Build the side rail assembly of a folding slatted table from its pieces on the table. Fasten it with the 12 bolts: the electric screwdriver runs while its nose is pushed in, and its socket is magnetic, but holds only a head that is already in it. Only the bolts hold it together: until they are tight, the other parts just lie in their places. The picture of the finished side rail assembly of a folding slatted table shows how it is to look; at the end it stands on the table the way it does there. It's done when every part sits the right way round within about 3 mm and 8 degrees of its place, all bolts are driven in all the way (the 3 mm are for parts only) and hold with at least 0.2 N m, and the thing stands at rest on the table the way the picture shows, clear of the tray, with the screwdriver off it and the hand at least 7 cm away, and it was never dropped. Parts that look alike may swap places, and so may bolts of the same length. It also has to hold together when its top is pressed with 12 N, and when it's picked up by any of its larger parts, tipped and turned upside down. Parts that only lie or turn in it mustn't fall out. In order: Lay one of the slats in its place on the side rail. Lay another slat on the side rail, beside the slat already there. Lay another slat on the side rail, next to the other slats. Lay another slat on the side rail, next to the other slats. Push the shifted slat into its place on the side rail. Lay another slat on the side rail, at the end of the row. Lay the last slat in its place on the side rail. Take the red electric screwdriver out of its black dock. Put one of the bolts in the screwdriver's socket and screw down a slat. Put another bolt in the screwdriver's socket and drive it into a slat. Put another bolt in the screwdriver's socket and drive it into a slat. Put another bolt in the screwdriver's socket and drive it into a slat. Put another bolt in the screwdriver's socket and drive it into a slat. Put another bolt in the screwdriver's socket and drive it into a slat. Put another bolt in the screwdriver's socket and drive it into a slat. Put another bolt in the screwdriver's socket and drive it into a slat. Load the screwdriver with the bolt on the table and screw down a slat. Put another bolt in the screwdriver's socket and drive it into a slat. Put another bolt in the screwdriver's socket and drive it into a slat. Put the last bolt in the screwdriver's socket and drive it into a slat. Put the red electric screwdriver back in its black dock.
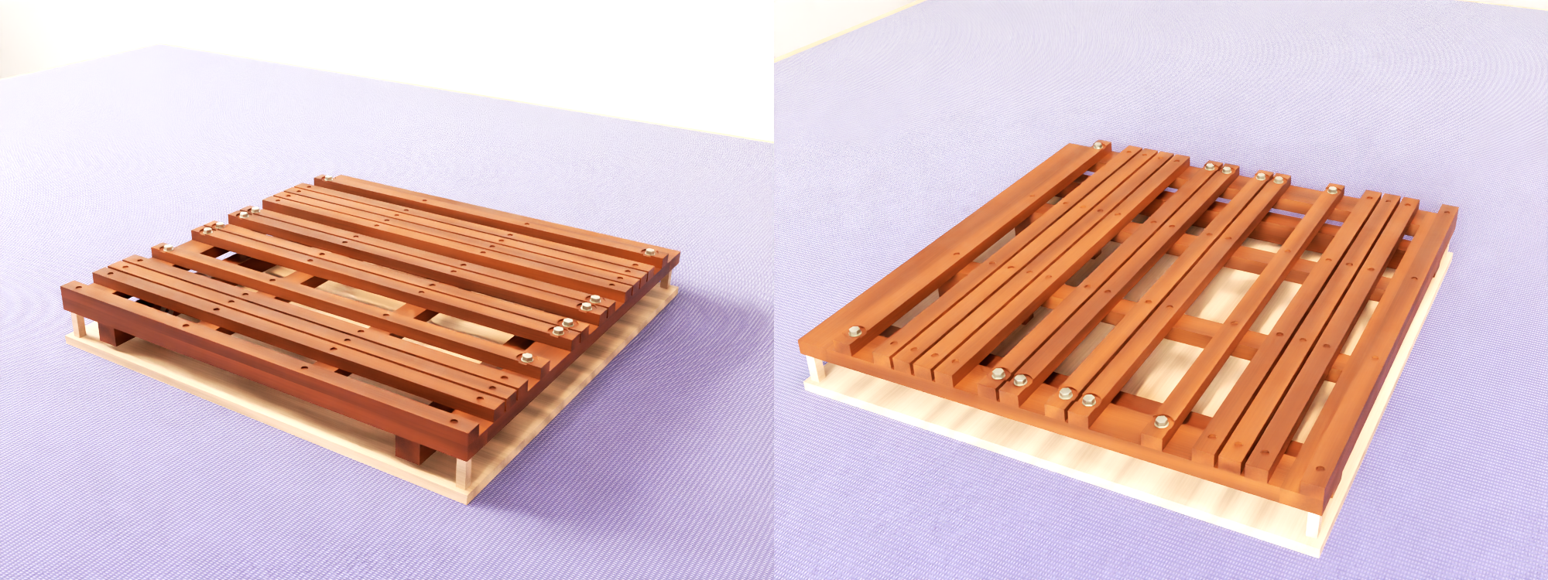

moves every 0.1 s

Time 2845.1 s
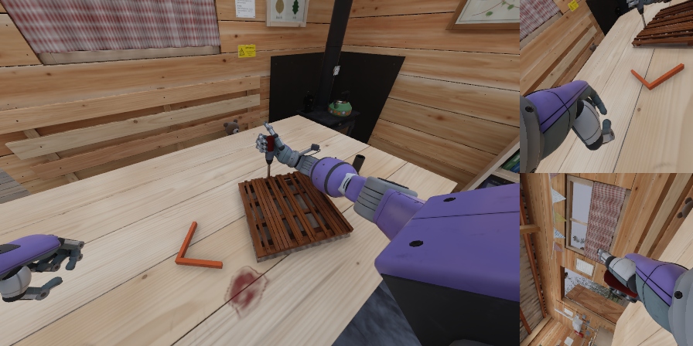C539 R497575381417464457458489590000t568594579i521544583m504539577r489536570e568574313 L405595284499600500490500400004t518467606i518439608m507456574r490460566e387543187 E465539

hold
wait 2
R500500500500500499500
hold
hold
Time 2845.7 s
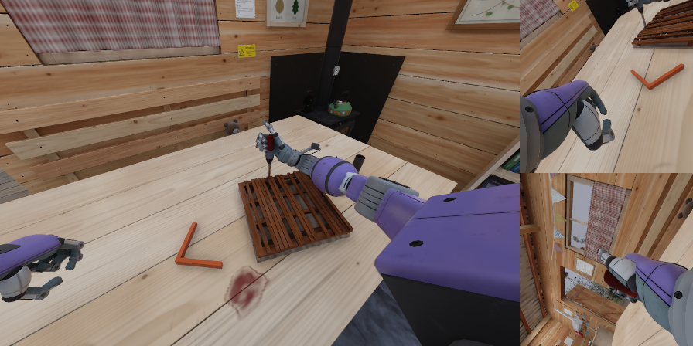C539 R497575381417464457458489590000t568594579i521544583m504539577r489536570e568574313 L405595284499600500490500400004t518467606i518439608m507456574r490460566e387543187 E465539

hold
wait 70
R500498500 L499501498500501500500
R500491499 L493503490501504499500
R500482498 L485506480501509498500t500499500
